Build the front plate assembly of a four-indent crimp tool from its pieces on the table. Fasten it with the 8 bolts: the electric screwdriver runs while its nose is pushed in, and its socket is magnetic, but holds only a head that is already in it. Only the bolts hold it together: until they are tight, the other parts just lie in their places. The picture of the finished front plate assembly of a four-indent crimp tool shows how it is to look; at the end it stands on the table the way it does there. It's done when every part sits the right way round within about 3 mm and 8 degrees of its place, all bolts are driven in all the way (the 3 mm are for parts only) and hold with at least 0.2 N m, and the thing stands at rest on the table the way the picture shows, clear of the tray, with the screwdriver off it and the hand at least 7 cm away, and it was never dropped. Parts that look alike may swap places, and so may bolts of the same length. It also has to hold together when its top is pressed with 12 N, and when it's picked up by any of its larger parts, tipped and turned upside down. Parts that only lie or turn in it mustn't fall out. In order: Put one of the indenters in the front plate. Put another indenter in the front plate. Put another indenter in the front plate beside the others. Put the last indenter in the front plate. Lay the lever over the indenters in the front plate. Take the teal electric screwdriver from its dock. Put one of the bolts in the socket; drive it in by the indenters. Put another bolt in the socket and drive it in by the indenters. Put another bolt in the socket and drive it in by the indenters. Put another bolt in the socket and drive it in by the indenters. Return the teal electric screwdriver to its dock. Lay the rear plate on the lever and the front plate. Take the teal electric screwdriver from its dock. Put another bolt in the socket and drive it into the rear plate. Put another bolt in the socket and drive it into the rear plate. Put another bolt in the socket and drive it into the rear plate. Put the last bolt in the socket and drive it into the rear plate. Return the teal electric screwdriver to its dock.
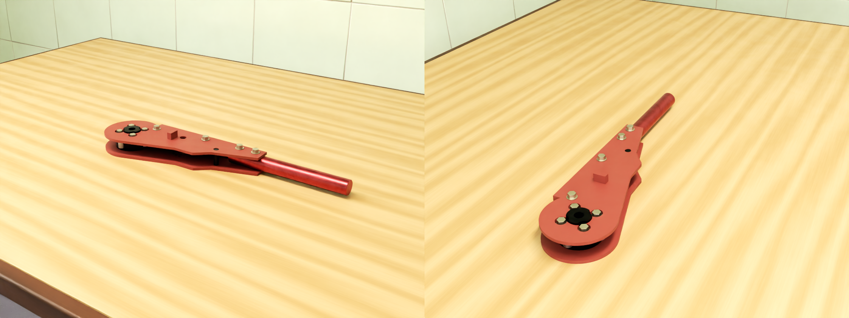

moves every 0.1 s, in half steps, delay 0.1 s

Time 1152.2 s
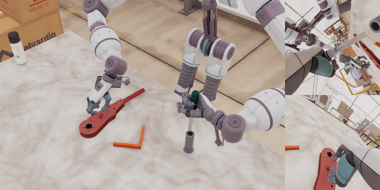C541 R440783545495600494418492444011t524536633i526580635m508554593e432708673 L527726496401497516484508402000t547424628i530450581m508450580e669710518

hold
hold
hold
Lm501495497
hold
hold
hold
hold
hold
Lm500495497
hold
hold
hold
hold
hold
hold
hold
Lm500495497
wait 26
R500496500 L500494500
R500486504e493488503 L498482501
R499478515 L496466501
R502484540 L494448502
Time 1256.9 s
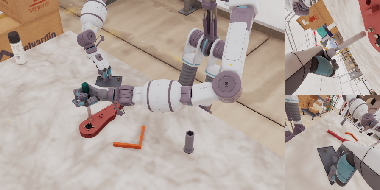C541 R439797628501600499558499419005t524540633i526577636m509554593e447696745 L414748529414499448551507415000t547423628i530449580m508450580e582720511

L500496500
hold
hold
hold
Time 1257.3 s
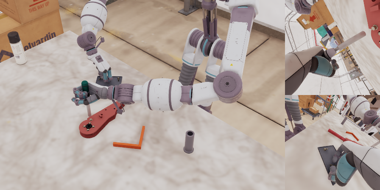C541 R439798628501600500558499419005t524540633i526577636m509554593e447697745 L414746528414499448551508415000t547423628i530449580m508450580e582720511

Lm500499499
R500502500 Li501491494
R500504500
R500506500
R500506500
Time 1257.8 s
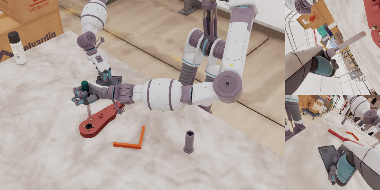C541 R439799628501600500558499419005t524540633i526577636m509554593e447697745 L414746528414499448551508415000t547423628i530449580m508450580e582720511

R501506502
R501506502
R500500500 L500500500
hold
Li500491494
